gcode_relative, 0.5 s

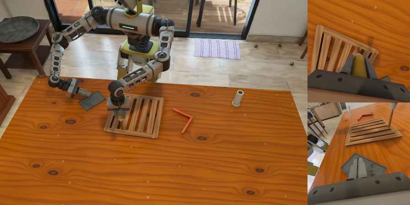R 457 -145 64, -23 85 -48, 97 26 0, 2. L 595 138 137, 2 0 -100, 34 -94 1, 31. Base. Camera 1267 555 1171, -61 -21 -77, -32 95 0

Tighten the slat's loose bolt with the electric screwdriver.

T1 G91 G1 X0.0 Y0.0 Z0.0 A0.0 B0.0 C0.0 S0.0
T2 G91 G1 X-31.5 Y-6.2 Z0.7 A2.7 B-14.1 C-0.3 S21.3
